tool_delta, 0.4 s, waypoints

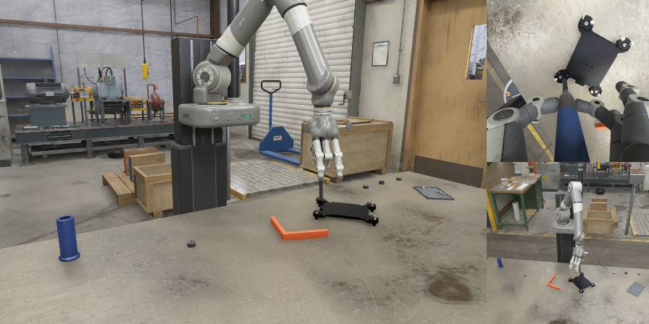R 266 283 1169, 3 100 -2, 9 -2 -100, 23, tips 0 -26 157, 30 95 177, 0 20 160, -30 95 176. Base. Camera 426, 0 22 98, 100 0 0

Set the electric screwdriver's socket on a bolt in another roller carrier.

R498500500500501500486t500515493i500500500m500475485r500500500 B500500500
